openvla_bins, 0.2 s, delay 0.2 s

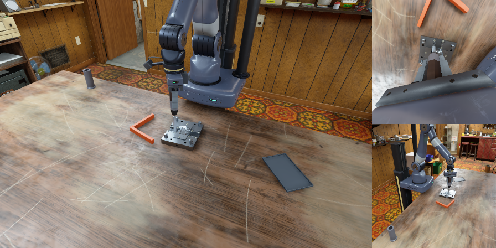R -42 -78 769, -1 80 60, -15 -59 79, 29. Base. Camera 1318, 2 -80 -60

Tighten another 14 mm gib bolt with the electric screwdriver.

128 128 128 128 128 128 0 128 128 128
